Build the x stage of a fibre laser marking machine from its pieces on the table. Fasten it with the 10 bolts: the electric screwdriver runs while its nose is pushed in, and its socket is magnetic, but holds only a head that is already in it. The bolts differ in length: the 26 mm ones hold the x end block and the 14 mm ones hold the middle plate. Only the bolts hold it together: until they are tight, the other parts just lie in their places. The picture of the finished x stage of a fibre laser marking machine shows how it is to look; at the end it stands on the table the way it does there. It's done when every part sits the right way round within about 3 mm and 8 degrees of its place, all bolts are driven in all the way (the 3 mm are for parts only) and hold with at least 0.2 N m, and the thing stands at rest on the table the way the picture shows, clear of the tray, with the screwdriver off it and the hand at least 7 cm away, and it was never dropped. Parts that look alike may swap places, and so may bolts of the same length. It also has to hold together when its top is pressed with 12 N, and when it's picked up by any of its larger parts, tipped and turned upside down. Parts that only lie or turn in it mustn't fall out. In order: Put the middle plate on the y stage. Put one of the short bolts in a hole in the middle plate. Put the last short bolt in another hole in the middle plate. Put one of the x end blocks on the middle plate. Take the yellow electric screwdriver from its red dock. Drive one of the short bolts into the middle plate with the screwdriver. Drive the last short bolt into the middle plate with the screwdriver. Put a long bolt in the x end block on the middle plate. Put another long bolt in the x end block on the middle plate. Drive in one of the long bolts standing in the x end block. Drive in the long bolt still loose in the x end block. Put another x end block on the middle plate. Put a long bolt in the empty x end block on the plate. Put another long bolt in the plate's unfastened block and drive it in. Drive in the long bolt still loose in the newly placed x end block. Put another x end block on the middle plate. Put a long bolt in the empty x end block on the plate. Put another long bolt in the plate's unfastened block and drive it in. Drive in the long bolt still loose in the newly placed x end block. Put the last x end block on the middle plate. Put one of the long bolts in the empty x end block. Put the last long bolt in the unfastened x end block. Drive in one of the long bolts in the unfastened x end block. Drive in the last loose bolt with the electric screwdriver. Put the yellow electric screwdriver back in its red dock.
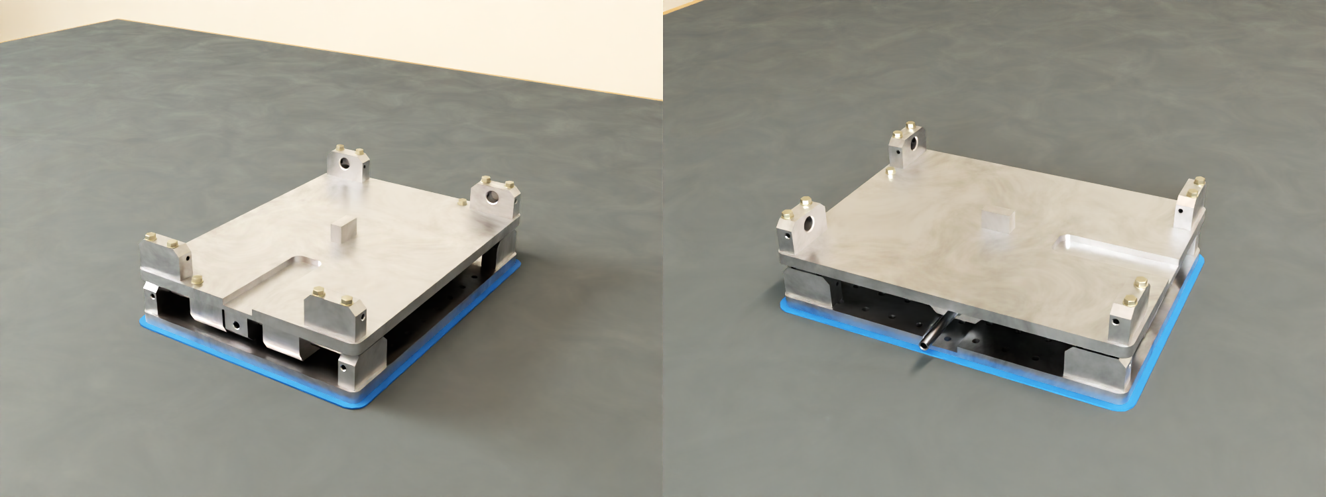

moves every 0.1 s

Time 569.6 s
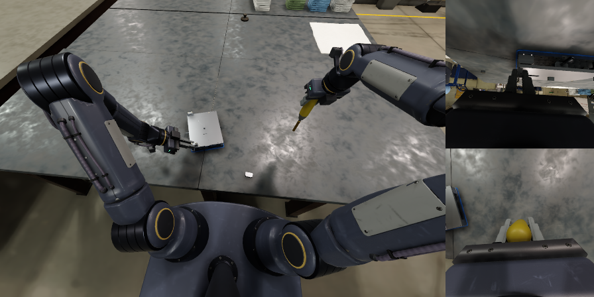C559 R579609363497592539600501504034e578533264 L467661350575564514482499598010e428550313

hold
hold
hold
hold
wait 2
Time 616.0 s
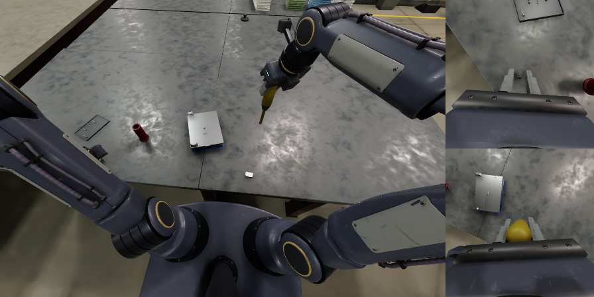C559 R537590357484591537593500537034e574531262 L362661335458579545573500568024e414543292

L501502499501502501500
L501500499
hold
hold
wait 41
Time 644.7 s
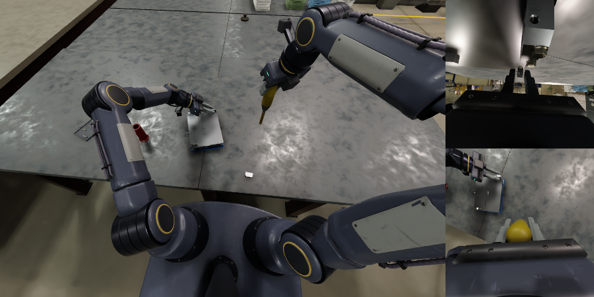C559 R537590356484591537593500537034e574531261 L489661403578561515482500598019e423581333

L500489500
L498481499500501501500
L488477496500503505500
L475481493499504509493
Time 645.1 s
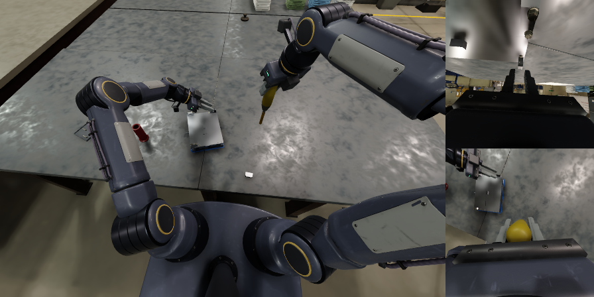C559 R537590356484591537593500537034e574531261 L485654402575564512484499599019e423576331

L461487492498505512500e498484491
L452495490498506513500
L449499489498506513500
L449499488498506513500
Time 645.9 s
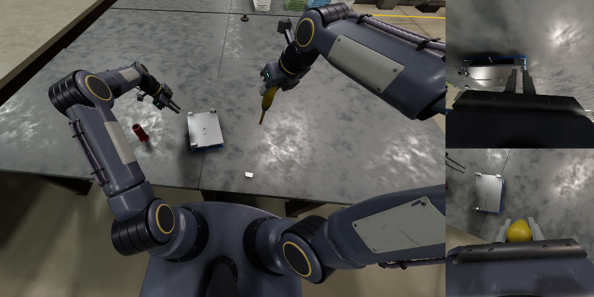C559 R537590356484591537593500537034e574531261 L444652394548588499501500600012e420567324

L448499487499506514500
L449500487499506514500
L449501488500506513500
L449500489500506513500
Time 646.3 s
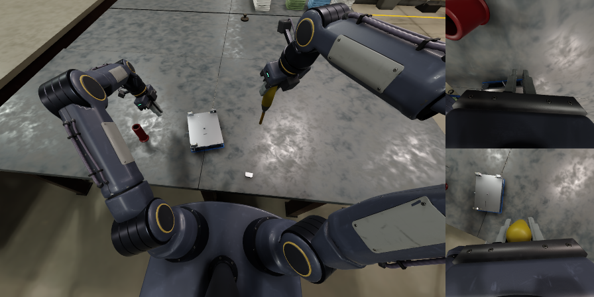C559 R537590356484591537593500537034e574531261 L422652389529595496510502599012e418564321

L448500489500506514500
L449501488501506514500
L450501488501506513500
L451501489501506513500
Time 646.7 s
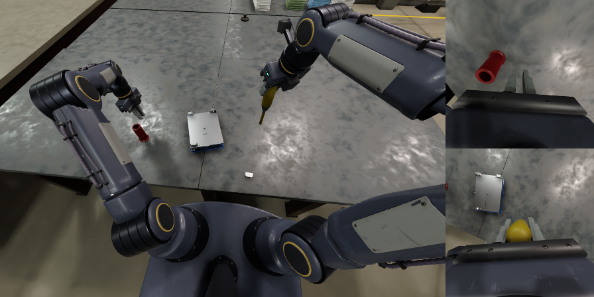C559 R537590357484591537593500537034e574531261 L400653385510599495518503598012e416563319

L450502489502506513500
L450503488502506513500e491500493
L450503487502505514500
L450502488502505513500
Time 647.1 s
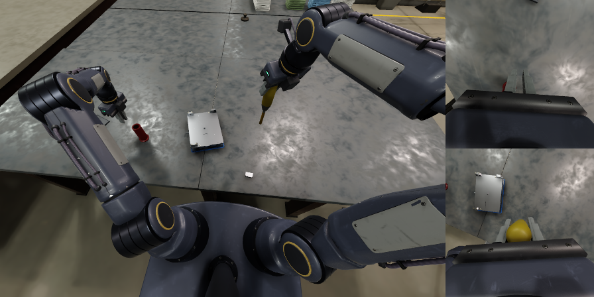C559 R537590357484591537593500537034e574531261 L379654381491600498526505596012e413563317

L447502487502506514500
L447503487503506514500
L449504488503505513500
L449504488503505513500
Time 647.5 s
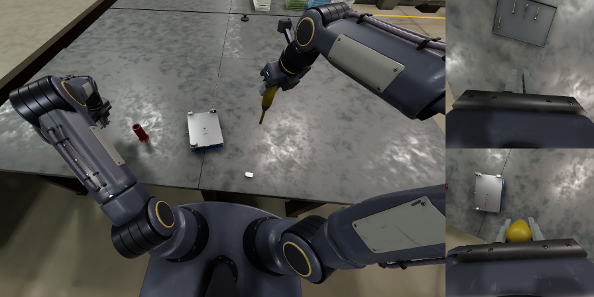C559 R537590357484591537593500537034e574531261 L356656376472596503532507594012e410563315

L450505488504506513500
L451505488504506513500
L451506489504505513500
L453508489504505513500
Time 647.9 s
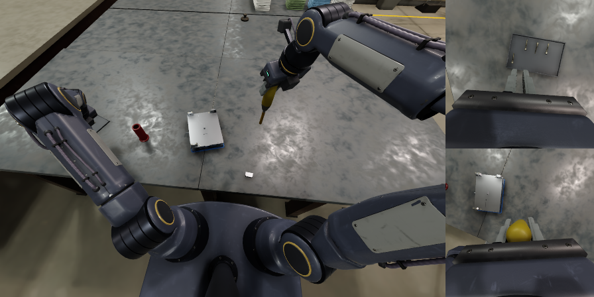C559 R537590357484591537593500537034e574531261 L335660372456589511539508592012e405566313

L465514491505505513500
L479518494505505513500
L493515498504504510500
L500510500503503507500
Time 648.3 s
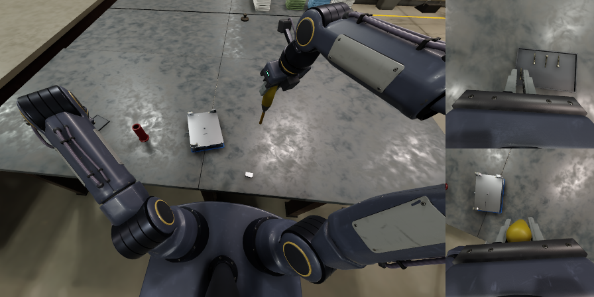C559 R537590357485591537593500537034e574531261 L327666370443580519543509590012e405570316

L501504500502502504500
L501502499
hold
hold
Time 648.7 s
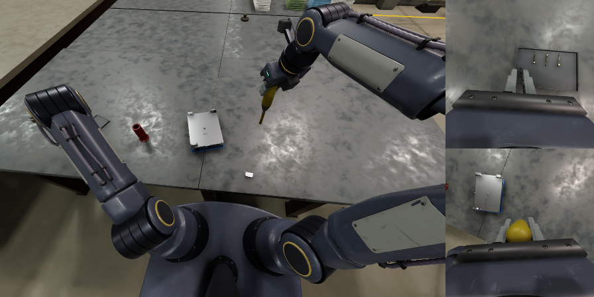C559 R537590357485591537593500537034e574531261 L327668370442579521544509589012e407571318

L501499500
hold
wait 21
L501500499
L502503499
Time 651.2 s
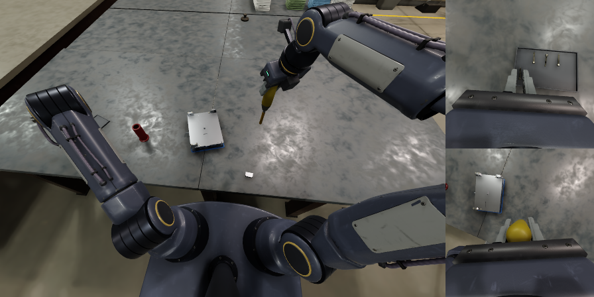C559 R537590357485591537593500537034e574531261 L327668370442579521544509589012e407571318

L502504500
L501503500
L501502500
L501502499
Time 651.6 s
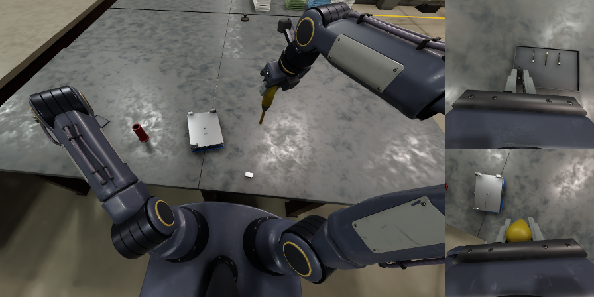C559 R537590357485591537593500537034e574531261 L328670370442579521544509589012e407572319

hold
hold
L501500499500501500488
hold
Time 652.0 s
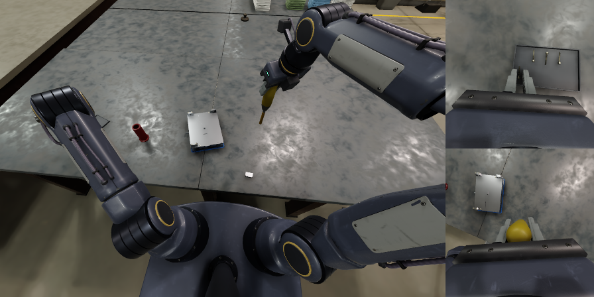C559 R537590357484591537593500537034e574531261 L328670370442578521545510589012e407572319

hold
hold
L501500500
hold
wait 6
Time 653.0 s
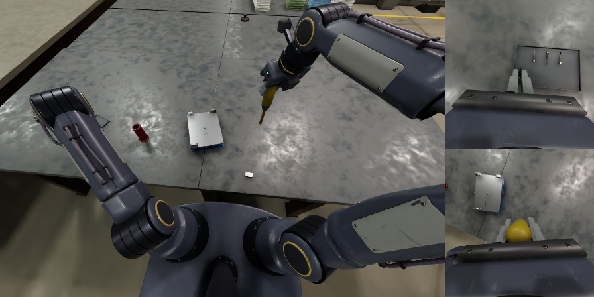C559 R537590357485591537593500537034e574531261 L327670370442578521545510589006e407572319

hold
hold
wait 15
L501494499
L501484499
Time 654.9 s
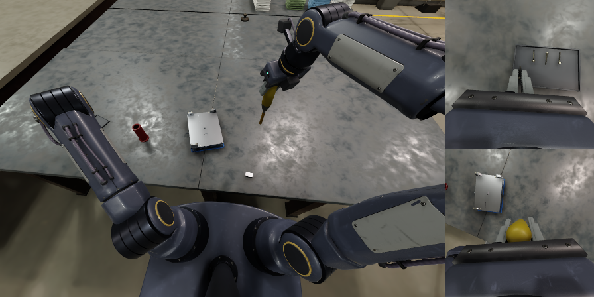C559 R537590357485591537593500537034e574531261 L328670370442579521545510589006e407572319

L509476501499499497500
L523475504497498492500
L537479507496497489500e503483488
L547485509495497488500
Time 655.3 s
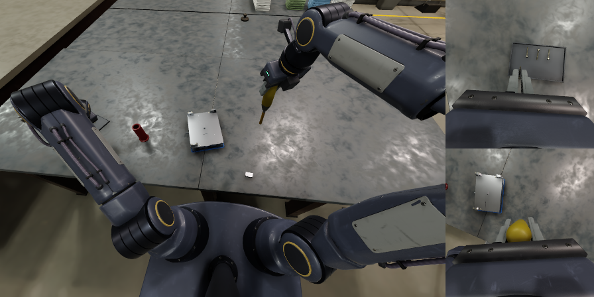C559 R537590357485591537593500537034e574531261 L336661372449584517544508590006e408565314

L553489511495497487500
L554492512495496487500
L554492512496496487500
L555493511496497487500
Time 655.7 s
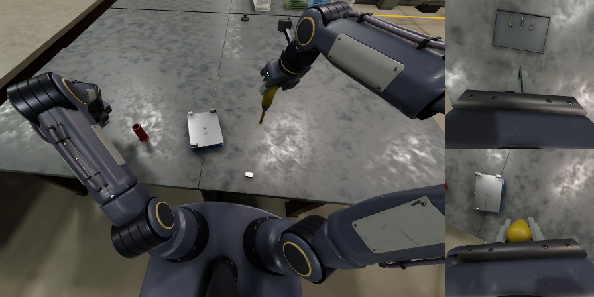C559 R537590357485591537593500537034e574531261 L358657377465593509540507591006e413560314

L553493509496497488500
L554493509496497487500
L553493510496497487500
L553493511496496487500
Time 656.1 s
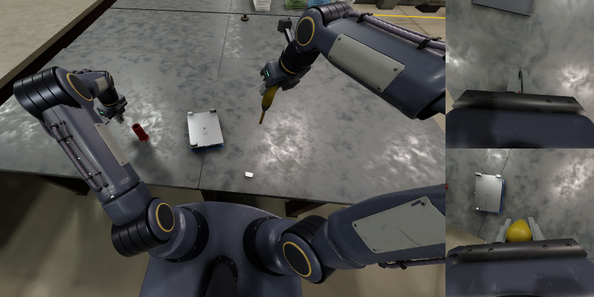C559 R537590357485591537593500537034e574531261 L381654381482598502538505593006e417559316

L554494511497496488500
L556494511497497487500
L555494510497497487500
L554494509497496487500
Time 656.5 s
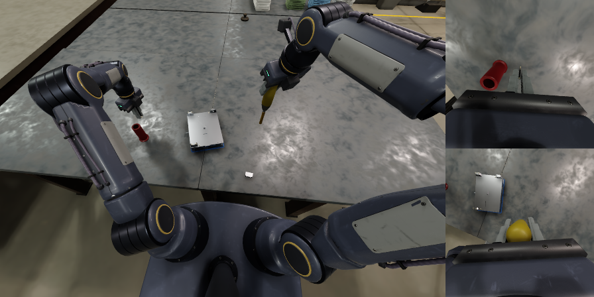C559 R537590357484591537593500537034e574531261 L404652386500600496533504594006e420560319

L554494510497496487500e504507509
L553494511497497487500
L551495511497497487500
L553495511498496487500
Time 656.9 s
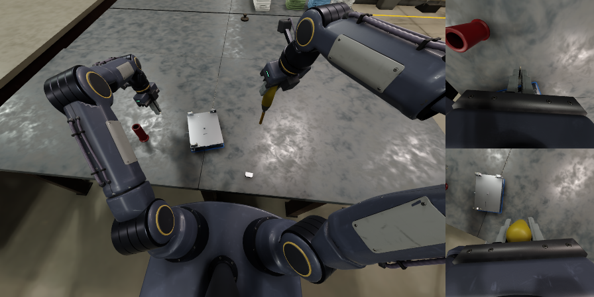C559 R537590356484591537593500537034e574531261 L426650391519598492529502596006e423563322

L553495510498496487500
L552495510498496487500
L553496510498496487500
L555496511498496487500
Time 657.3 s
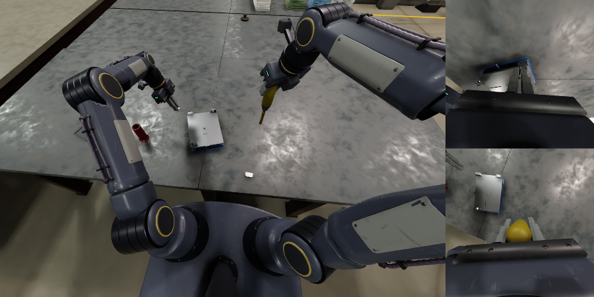C559 R537590356484591537593500537034e574531261 L449648395538592490523501597006e427567327

L554496512499496487500
L553497512499496487500
L552498512499496487500
L551500512499496486500
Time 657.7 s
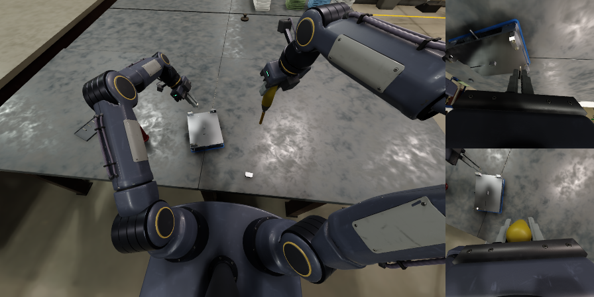C559 R537590356484591537593500537034e574531261 L471647400554583490518500598006e431572332

L543503510499496486500
L529509506499496487500
L516512502499497489500
L506511500499497491500
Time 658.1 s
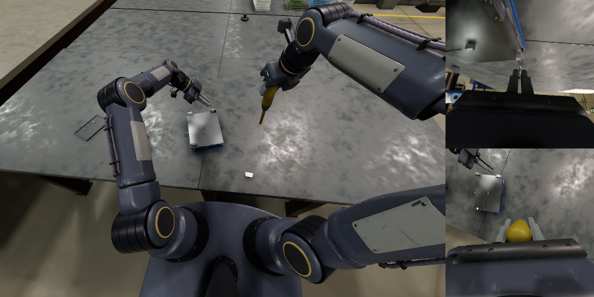C559 R537590356484591537593500537034e574531261 L485651404569572492513499599006e432580336

L501508499500498494500
L500504498
hold
hold
L499499499500500500500
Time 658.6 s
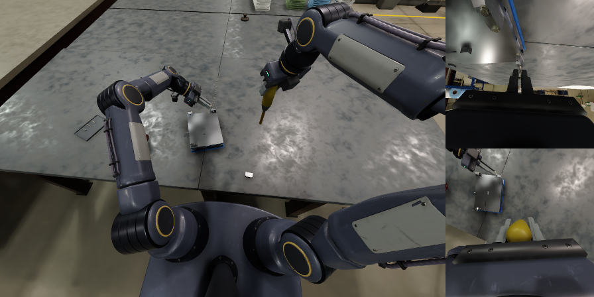C559 R537590356484591537593500537034e574531261 L485653403573568493511499599006e430582336

hold
hold
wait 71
L500500499
L500501498
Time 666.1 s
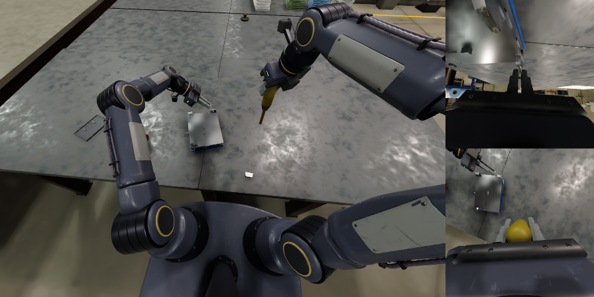C559 R537590356484591537593500537034e574531261 L485653403573568493511499599006e430582336

L500501498
L500500498
L500500498
hold
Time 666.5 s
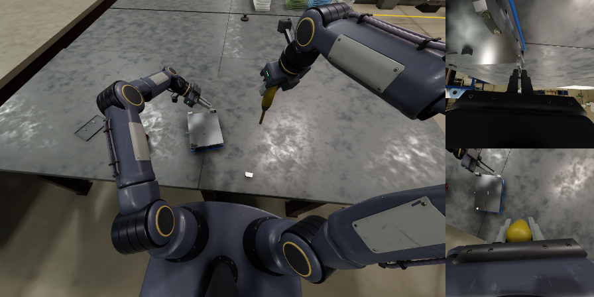C559 R537590356484591537593500537034e574531261 L485654403573568493511499599006e430582336

hold
hold
L500500498
hold
L500500499
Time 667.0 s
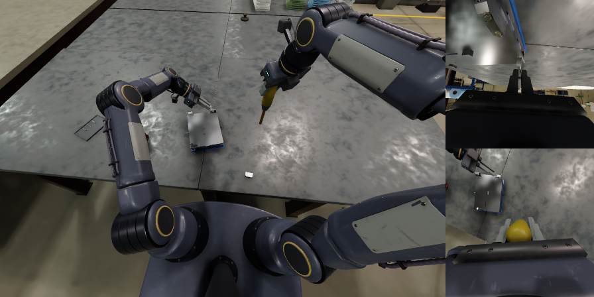C559 R537590356484591537593500537034e574531261 L485654403573568493511499599006e429582336

hold
L500500499
L500500499
hold
L500500499
L501501499
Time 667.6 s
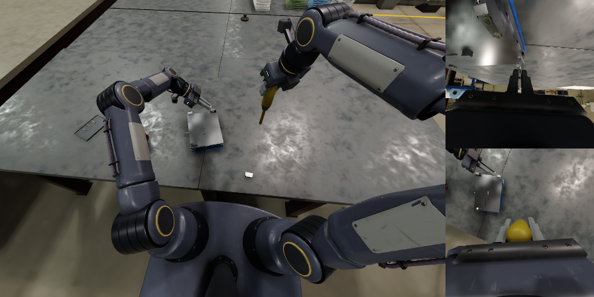C559 R537590356484591537593500537034e574531261 L485654403573568493511499599006e430583336

L501503499
L500504499
L500504499
L500504499
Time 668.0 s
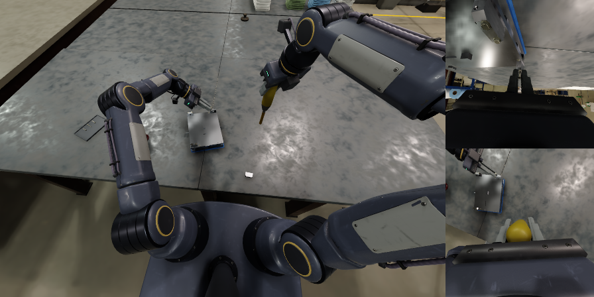C559 R537590356484591537593500537034e574531261 L485656403573568493511499599006e430584336

L500503499
L500503499
L500504499
hold
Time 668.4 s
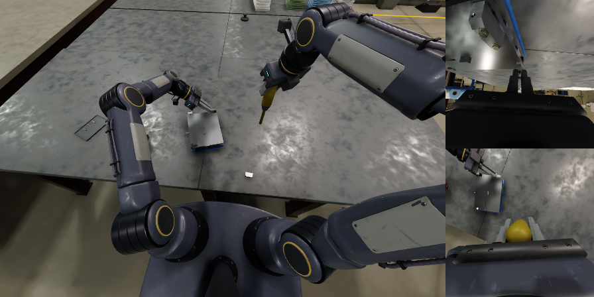C559 R537590356484591537593500537034e574531261 L485658403573568493511499599006e430585337

hold
L500499499
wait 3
L500499499500500500514
L500499499500500500506
hold
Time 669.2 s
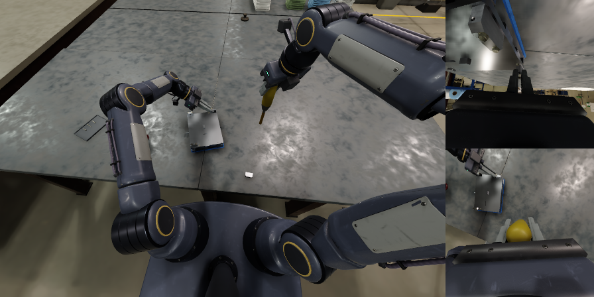C559 R537590356484591537593500537034e574531261 L485659403573568493511499599006e430585337

hold
hold
hold
hold
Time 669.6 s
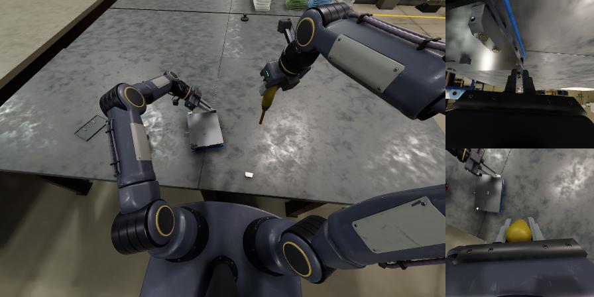C559 R537590356484591537593500537034e574531261 L485659403573568493511499599012e430585337

hold
hold
hold
hold
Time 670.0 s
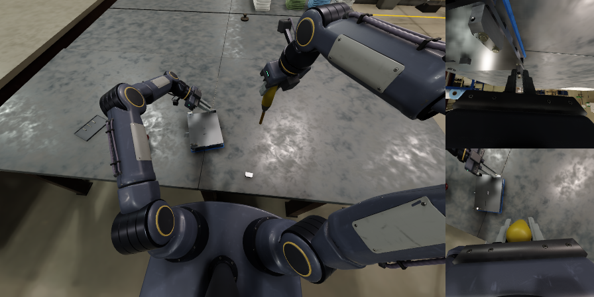C559 R537590356484591537593500537034e574531261 L485659403573568493511499599012e430585337

hold
hold
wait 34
L499495499500500502500
L497487499501501504500
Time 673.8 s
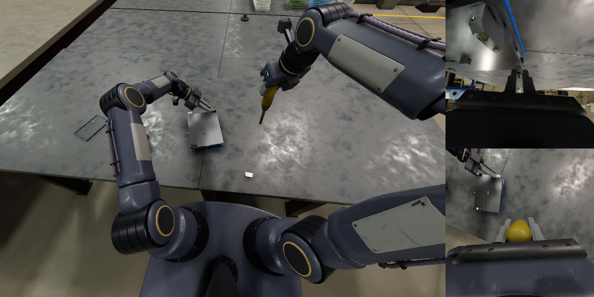C559 R537590356484591537593500537034e574531261 L485658403573568493511499599012e430585337

L487483498501503508504
L471486496501504511500
L457491495502504514500
L448494495502504514500
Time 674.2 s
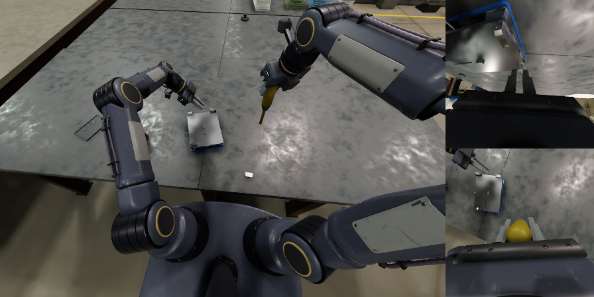C559 R537590356484591537593500537034e574531261 L474653402561578491516499599014e430578334

L446495496502504514500
L443495496502504514497
L445497495503504514500
L443498496503504515500
